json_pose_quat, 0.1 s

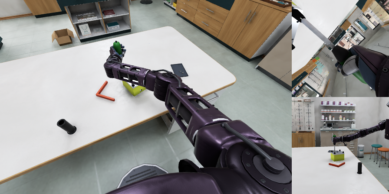R 736 -93 1005, 59 -80 -9, 79 60 -10, 0, tips 12 38 99, 17 36 103, 5 27 99, -10 38 102, -24 41 90. Base. Head -18 54. Camera 122 -24 1396, 56 -18 -81, -31 -95 0
{"arm": {"position": [0.736, -0.093, 1.005], "rotation": [0.587, 0.298, 0.674, -0.333], "gripper": 0.000, "thumb": [0.012, 0.038, 0.099], "index": [0.017, 0.036, 0.103], "middle": [0.005, 0.027, 0.099], "ring": [-0.010, 0.038, 0.102], "little": [-0.024, 0.041, 0.090]}, "base": [0.000, 0.000, 0.000], "head": [-0.316, 0.941]}

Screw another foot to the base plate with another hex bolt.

{"arm": {"position": [0.736, -0.092, 1.005], "rotation": [0.586, 0.299, 0.676, -0.333], "thumb": [0.019, 0.061, 0.086], "index": [0.015, 0.009, 0.082], "middle": [0.005, 0.026, 0.097], "ring": [-0.010, 0.039, 0.102], "little": [-0.026, 0.038, 0.090]}}
